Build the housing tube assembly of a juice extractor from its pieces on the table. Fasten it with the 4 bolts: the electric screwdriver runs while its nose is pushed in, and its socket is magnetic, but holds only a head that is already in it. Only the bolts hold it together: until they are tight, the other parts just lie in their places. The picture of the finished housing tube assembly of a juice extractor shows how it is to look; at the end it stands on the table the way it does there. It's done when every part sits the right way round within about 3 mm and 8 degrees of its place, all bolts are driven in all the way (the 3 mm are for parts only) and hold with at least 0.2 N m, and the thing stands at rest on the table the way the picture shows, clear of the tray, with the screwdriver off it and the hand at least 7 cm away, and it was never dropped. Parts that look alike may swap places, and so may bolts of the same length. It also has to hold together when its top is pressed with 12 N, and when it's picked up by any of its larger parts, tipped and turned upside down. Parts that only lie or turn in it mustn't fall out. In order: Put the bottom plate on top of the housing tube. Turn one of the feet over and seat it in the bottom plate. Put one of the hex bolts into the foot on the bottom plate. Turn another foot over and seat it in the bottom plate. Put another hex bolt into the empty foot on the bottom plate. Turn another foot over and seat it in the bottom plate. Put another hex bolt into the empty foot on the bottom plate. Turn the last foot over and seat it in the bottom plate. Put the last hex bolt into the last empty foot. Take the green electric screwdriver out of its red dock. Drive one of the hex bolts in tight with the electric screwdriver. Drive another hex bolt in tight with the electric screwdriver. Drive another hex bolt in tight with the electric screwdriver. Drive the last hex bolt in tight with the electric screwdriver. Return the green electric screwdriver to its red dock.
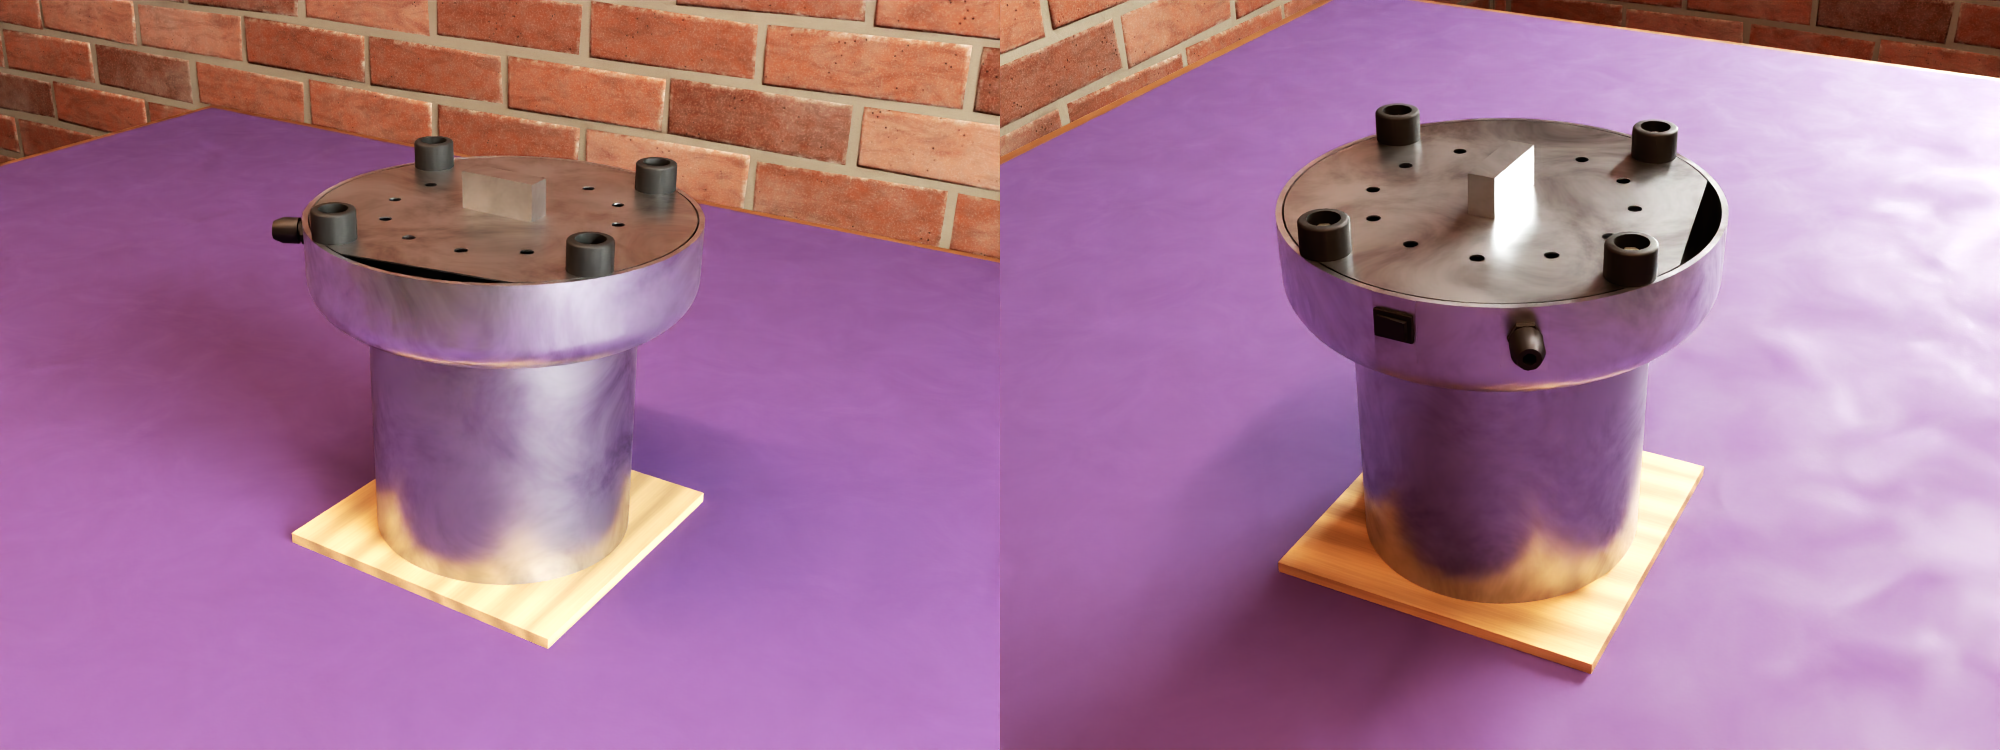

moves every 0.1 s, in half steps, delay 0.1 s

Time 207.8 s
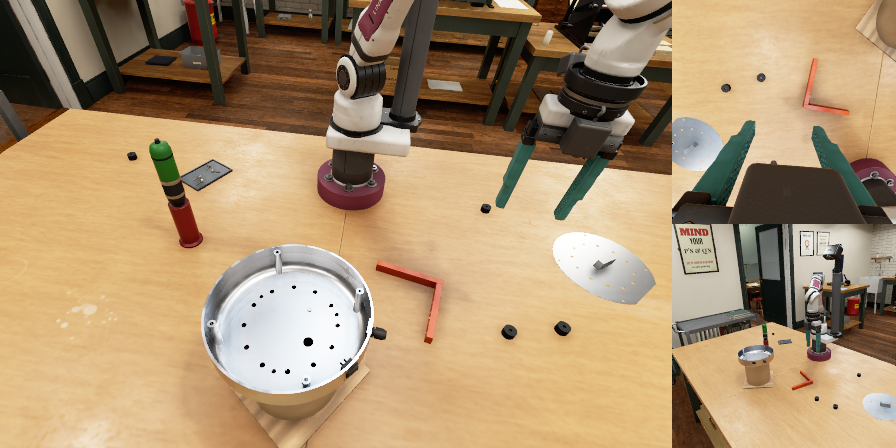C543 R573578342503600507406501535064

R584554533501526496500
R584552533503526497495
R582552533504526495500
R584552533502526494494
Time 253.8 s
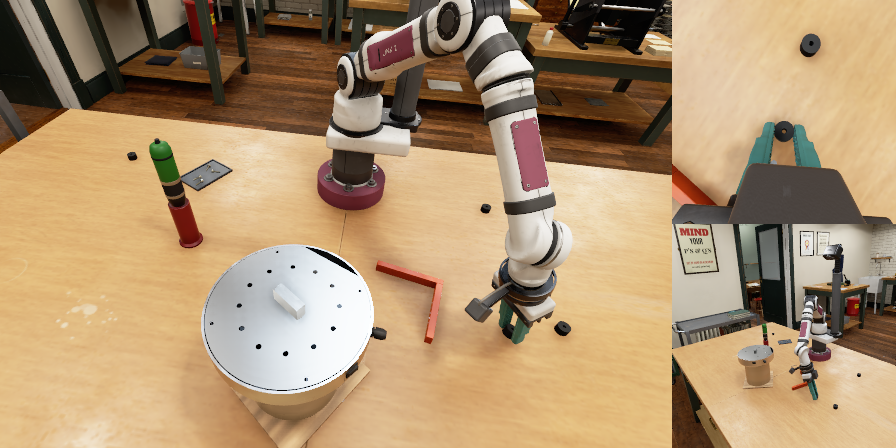C543 R581636332516599503530498405021

R493492489485498535500
R493494491485498535500
R491498490485498535500
R490500488483496534500
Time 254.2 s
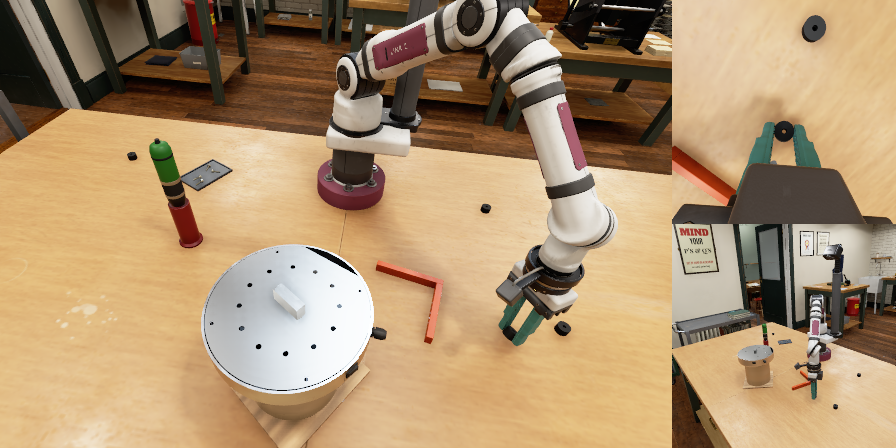C543 R580635330495600494532496405021

R490500488483496534500
R490498488485498535500
R490498488485498535500
R490500488485498535500
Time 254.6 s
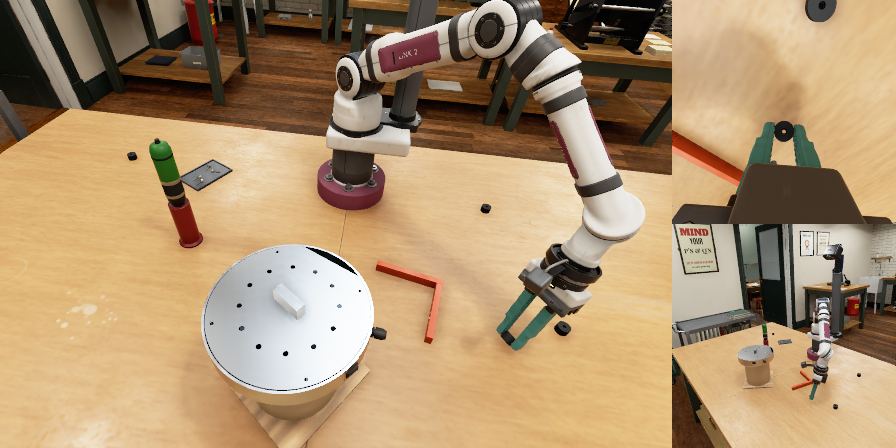C543 R577634327471594483535494407021

R489502489485496535500
R491502490485496535500
R491502490485496535500
R493502491485498535500
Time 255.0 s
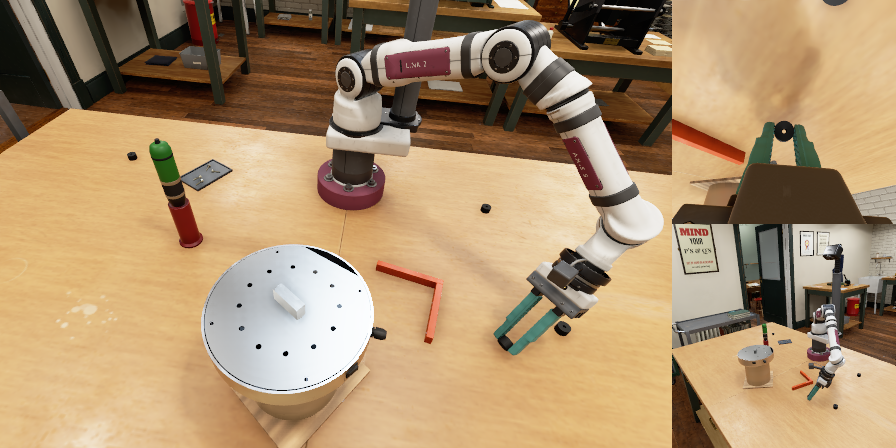C543 R575635325448580472540494408021

R494504493485498535500
R494508493487498536500
R495510496488496532500
R496512499490496528500
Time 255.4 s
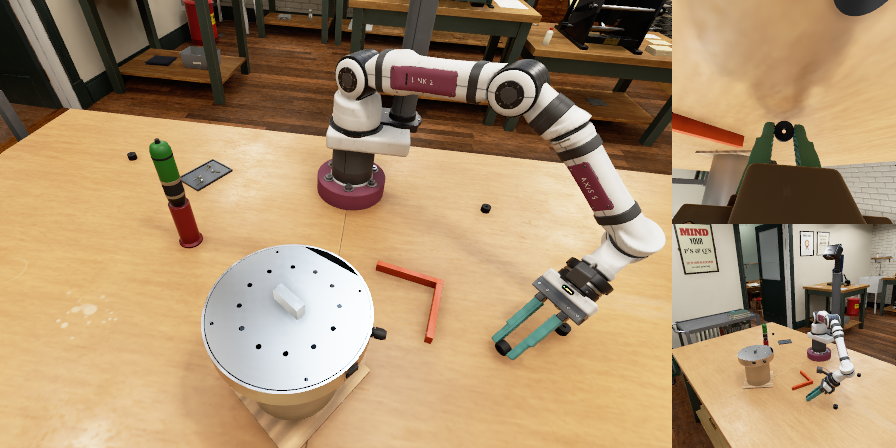C543 R573636323432564465542495409021

R498510499490498520500
R500510500493500512500
R501508498497498507500
hold
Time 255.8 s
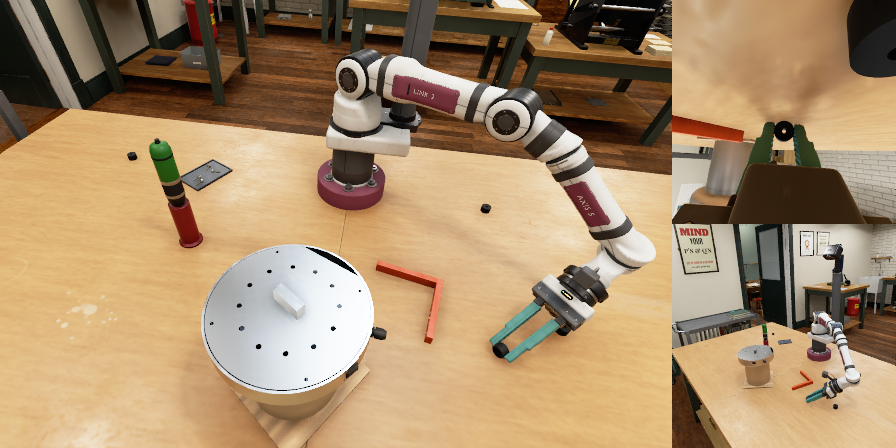C543 R573637323425553461544495410021

hold
hold
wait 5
R498502499501500498515
R498500499501500498508
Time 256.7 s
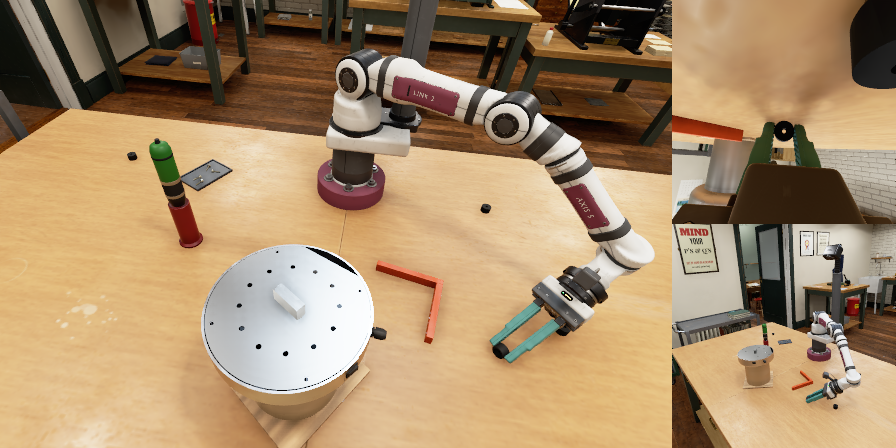C543 R573637323424552460544496410021

hold
hold
hold
R500500500501500498500
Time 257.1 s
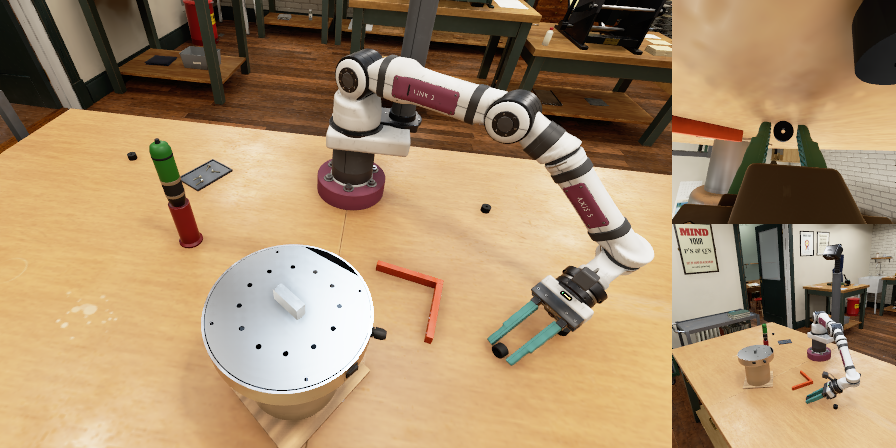C543 R573637323425553460544496410029

R500500500502500494500
R500500500507500488500
R500498500511500481500
R498496499514500473500
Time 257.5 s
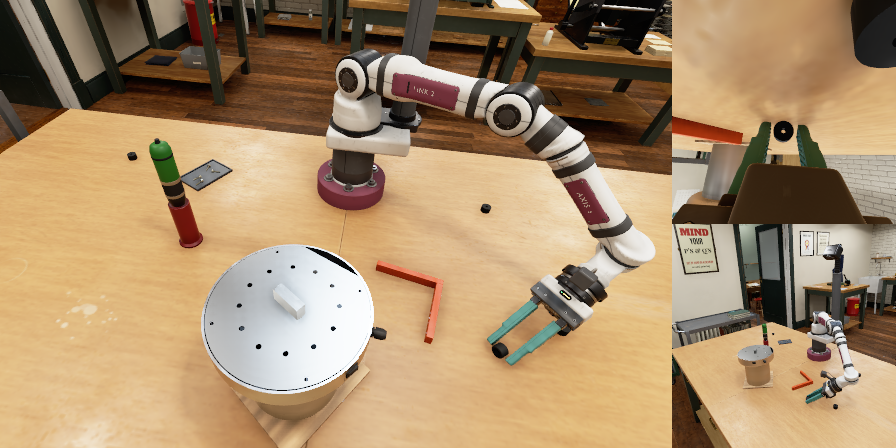C543 R573638323429560463544496410029

R500496500518500468500
R500496500519502466500
R500496500519500466500
R500498500519500466500
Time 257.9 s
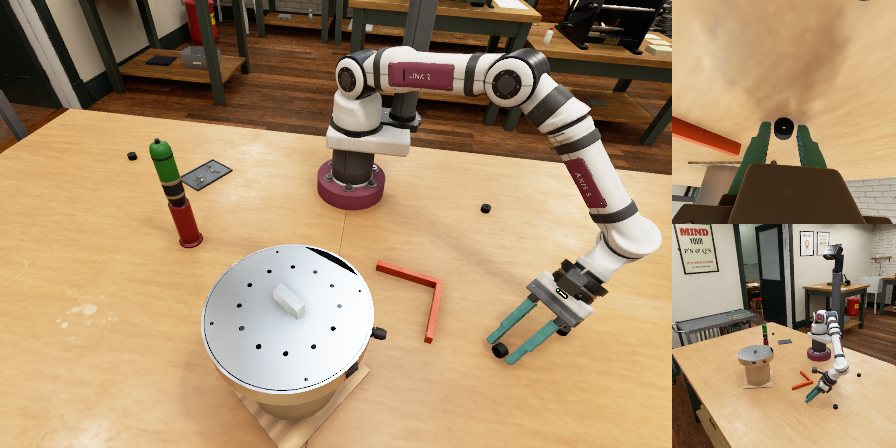C543 R573637323443576470543497410029

R500500500519500466500
R500500500519502466500
R500500500517500466500
R500500500517500466500
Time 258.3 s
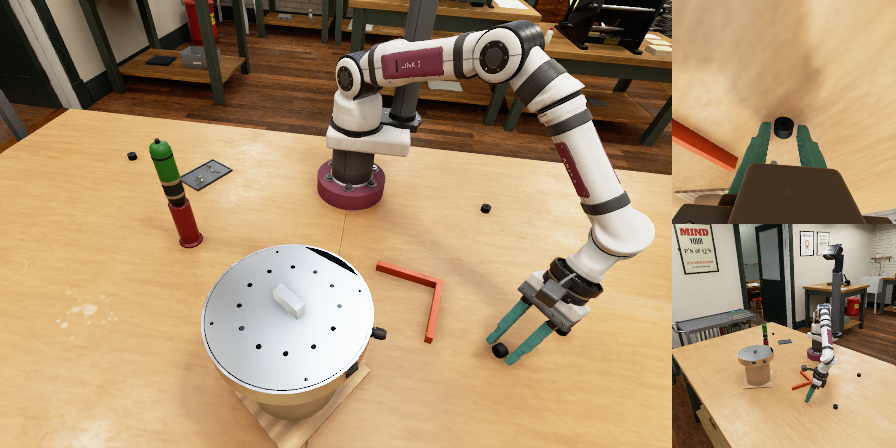C543 R573637323463591481542499409029

R500500500519500466500
R501500498519500466500
R501502498519500466500
R500502500519500466500
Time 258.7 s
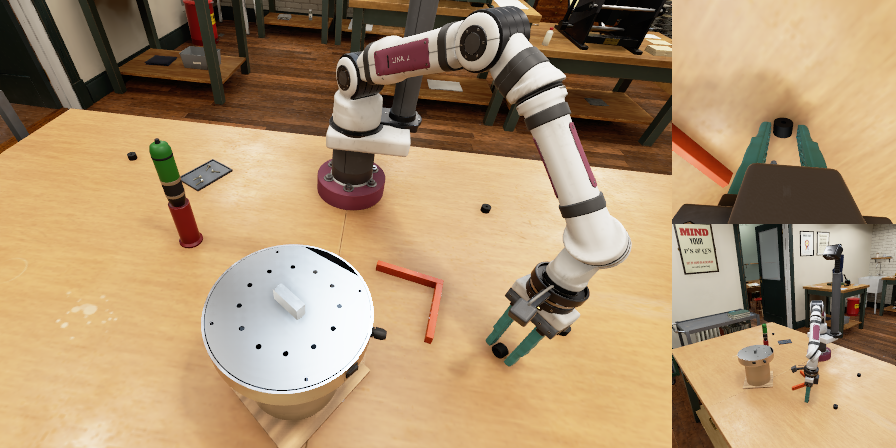C543 R573637323489599495542500409029

R499500502519500466500
R499500502517500466500
R502502501517500466500
R502504501519500466500
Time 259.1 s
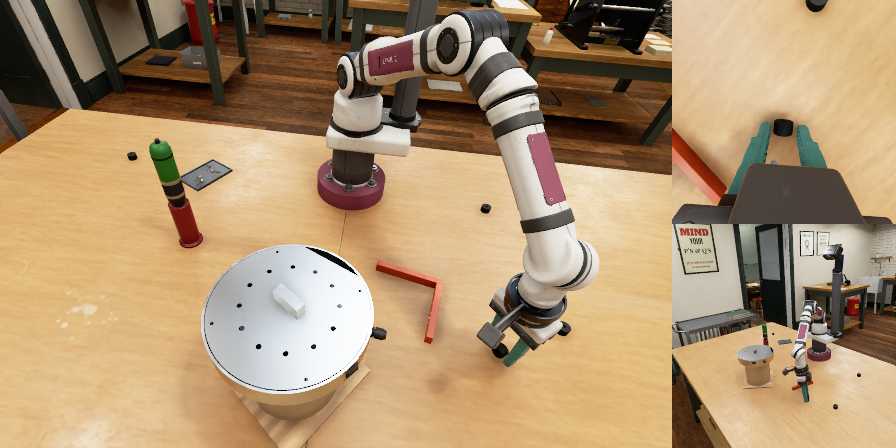C543 R573637323509599506543501410029

R500504500519500466500
R500502500516500470500
R502502501514500473500
R502502501510500480500
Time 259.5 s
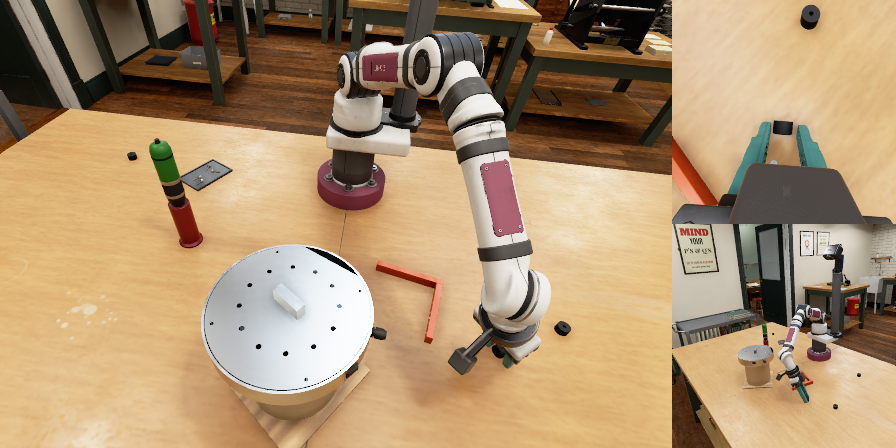C543 R574637323531593518543503410029

R500500500507502486500
hold
R500500500
hold
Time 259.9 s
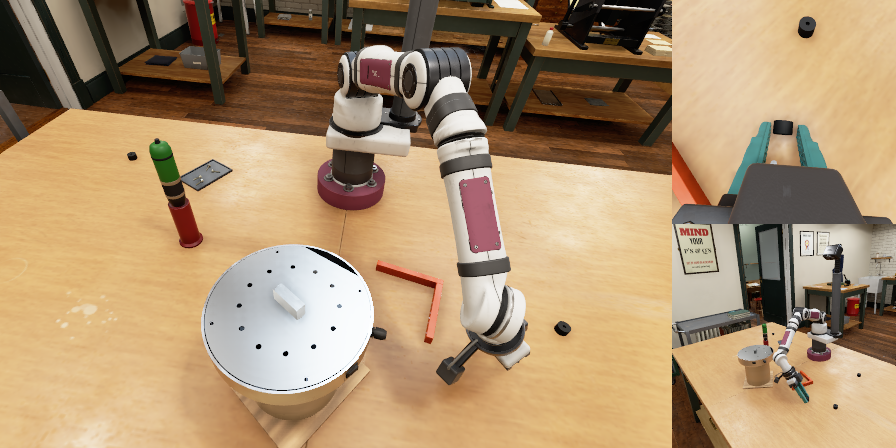C543 R574638323539589522543504410029

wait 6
R499502502
hold
R497502501
hold
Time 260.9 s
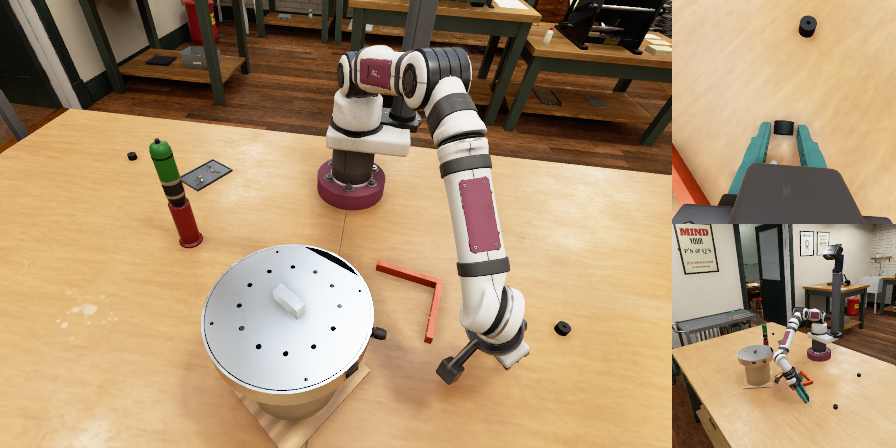C543 R574638324539590522543504410029

hold
R500500500500500500471
hold
hold
